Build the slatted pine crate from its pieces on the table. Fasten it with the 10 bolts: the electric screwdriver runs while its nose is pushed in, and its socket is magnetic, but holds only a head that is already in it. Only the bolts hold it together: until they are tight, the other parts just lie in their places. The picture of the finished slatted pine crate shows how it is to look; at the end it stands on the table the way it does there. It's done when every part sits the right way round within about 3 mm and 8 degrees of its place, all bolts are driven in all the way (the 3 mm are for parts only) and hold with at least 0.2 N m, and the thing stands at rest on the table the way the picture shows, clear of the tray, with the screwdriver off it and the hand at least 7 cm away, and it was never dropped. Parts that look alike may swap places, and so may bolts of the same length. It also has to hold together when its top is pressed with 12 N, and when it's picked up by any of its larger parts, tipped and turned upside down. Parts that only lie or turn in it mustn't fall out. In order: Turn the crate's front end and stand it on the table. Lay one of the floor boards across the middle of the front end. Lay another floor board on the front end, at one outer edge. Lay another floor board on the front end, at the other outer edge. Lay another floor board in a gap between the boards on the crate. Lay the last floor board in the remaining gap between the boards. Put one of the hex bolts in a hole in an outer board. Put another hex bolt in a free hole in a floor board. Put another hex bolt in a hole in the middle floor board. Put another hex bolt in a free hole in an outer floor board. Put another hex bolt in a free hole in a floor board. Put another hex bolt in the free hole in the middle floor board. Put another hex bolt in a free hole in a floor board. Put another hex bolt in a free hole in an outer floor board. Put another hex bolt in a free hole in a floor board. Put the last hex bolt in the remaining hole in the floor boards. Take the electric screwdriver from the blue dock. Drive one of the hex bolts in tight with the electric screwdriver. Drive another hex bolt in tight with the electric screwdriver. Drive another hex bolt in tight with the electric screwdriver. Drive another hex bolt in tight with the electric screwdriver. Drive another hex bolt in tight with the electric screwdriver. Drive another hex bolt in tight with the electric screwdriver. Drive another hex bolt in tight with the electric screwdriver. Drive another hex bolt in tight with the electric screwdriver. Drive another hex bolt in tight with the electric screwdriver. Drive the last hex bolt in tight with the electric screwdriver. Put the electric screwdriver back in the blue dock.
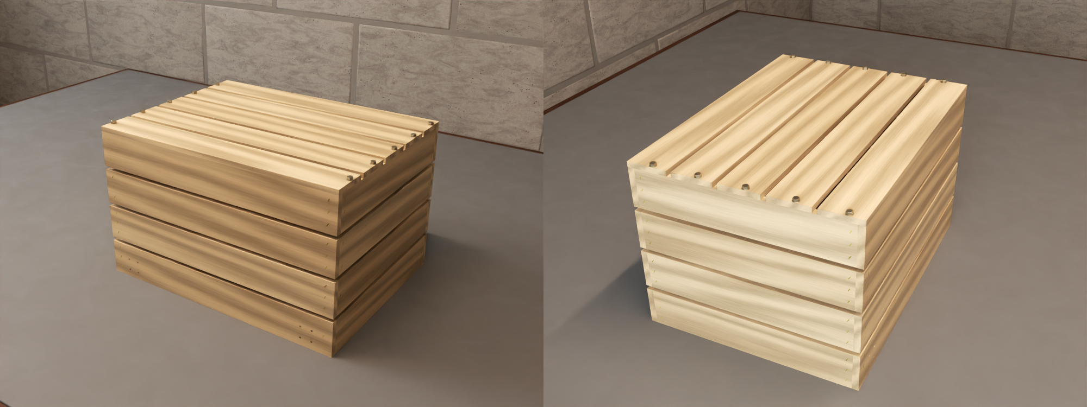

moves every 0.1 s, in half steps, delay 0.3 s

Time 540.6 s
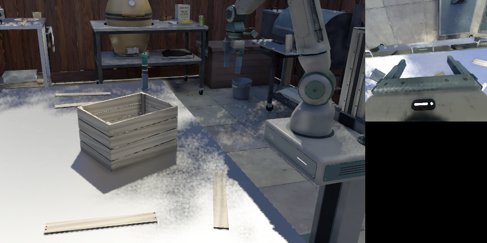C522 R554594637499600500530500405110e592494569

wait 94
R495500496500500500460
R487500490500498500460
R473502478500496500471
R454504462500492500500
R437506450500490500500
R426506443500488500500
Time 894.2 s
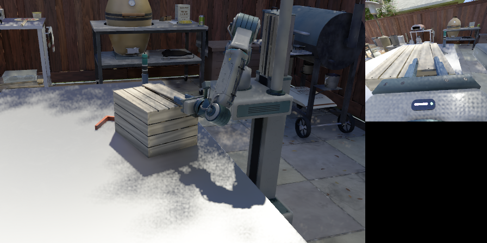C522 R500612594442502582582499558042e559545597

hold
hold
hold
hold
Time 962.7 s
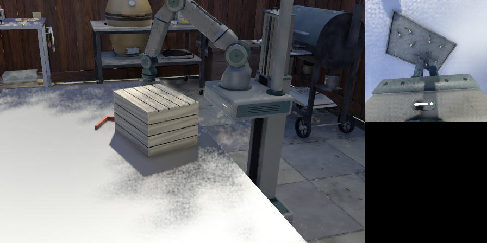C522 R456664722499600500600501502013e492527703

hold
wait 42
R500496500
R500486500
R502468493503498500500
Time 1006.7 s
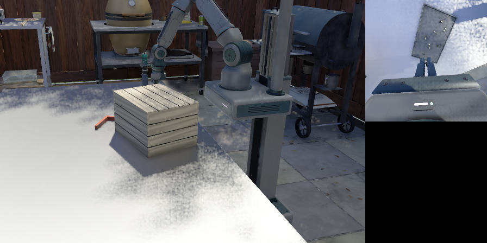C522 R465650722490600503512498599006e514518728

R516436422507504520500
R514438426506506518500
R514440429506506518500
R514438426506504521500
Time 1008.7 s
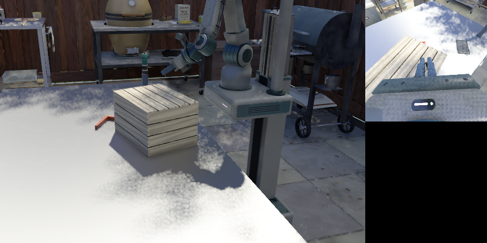C522 R481597628426557535537491593006e545495662

R521514399505502524500
R522514400504502522500
R523514402503502523500
R524514403504502525500
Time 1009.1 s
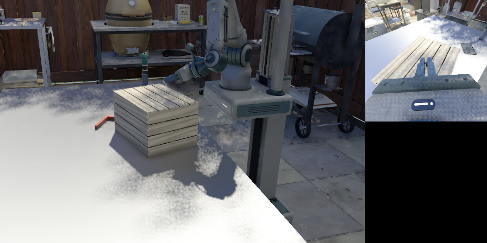C522 R485600607418542539540493592006e537505641

R524518406505502524500
R521520421505500519500
R515522443503500513500
R509522468500500507500
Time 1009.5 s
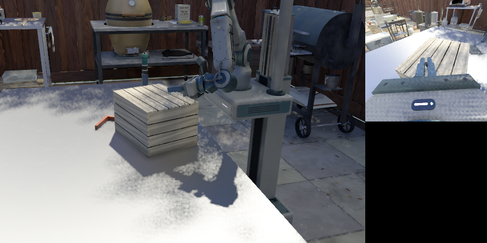C522 R490603585413525542543497590006e537520621

R502524486e511526479
R499520496
R500514500
R498508501500500500500
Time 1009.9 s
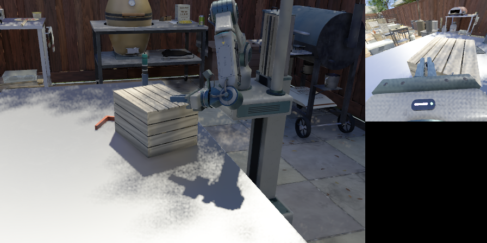C522 R492608574411517543543498590006e540532608

R498504501
hold
hold
hold
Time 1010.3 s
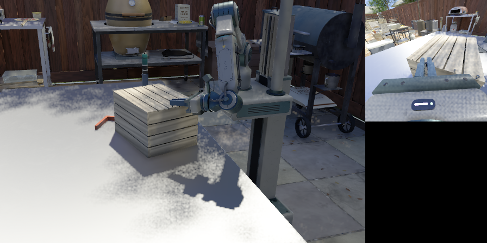C522 R492611574411517543543498590006e541535607

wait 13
R502500506
R503500518
R505500526
R507498532
R507500530
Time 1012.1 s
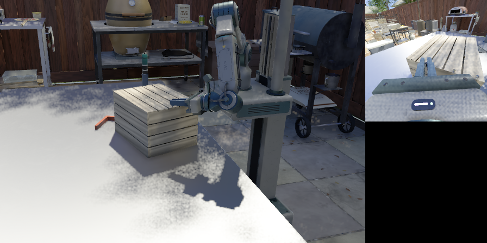C522 R492611575411517543543498590006e541535607

R504502522
R501504512
R501506504
R501504502
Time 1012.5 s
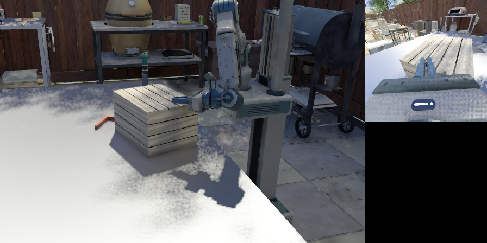C522 R494611581411517543543499590006e541531609

hold
hold
hold
hold
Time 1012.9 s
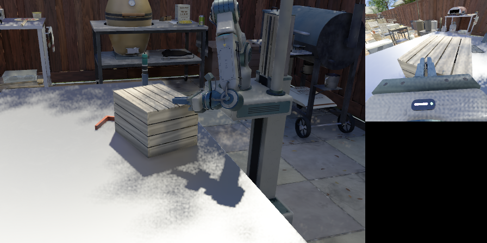C522 R494611582411517543543498590006e541531609

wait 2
R500502500
R498506501
R498508501
R500506500
R500506500
R500506500
R500508500500500500500
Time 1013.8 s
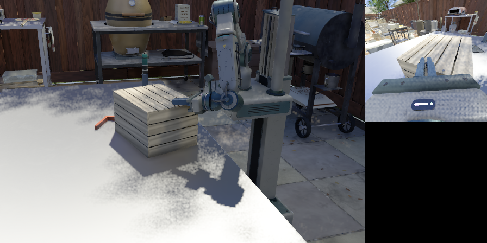C522 R494613582411517543543498590006e541532609

hold
R500506500
hold
hold
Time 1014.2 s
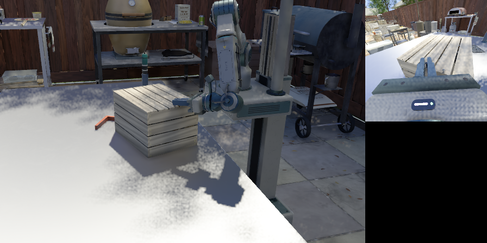C522 R494613582411515543544499590006e541533608

R498504501
hold
hold
hold
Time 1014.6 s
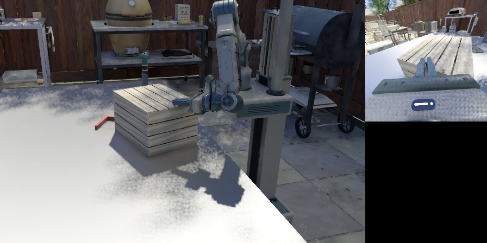C522 R494613582411516543543499590006e541533608

Re526496495
hold
hold
hold
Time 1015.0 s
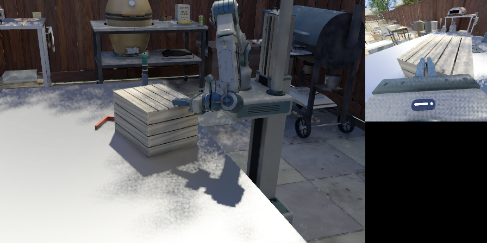C522 R494613582411516543543499590006e541532608

hold
R500504500
hold
R497502500
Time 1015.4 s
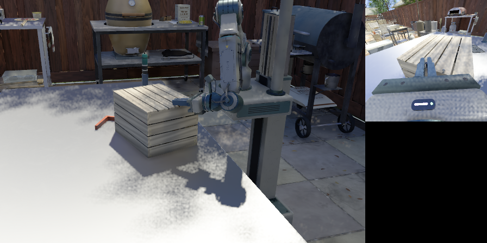C522 R494613582411516543543499590006e544532607

hold
hold
R498502504
hold
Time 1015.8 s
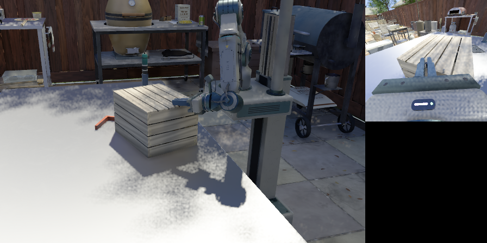C522 R494613582411516543543499590006e544532607

R501502504
hold
R502502503
R503502500
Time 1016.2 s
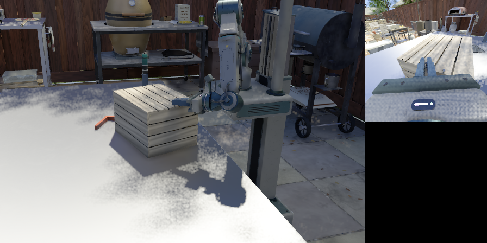C522 R494613582411516543543499590006e544532608

R503504498
R504502495
hold
R499502496
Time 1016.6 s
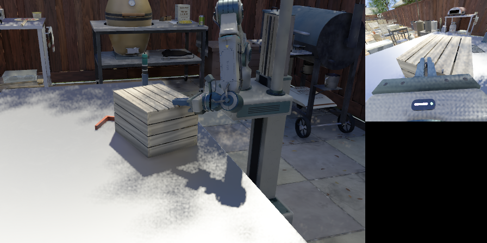C522 R494613582411516543543499590006e544532608

R498504497
hold
R497502500
R494502499
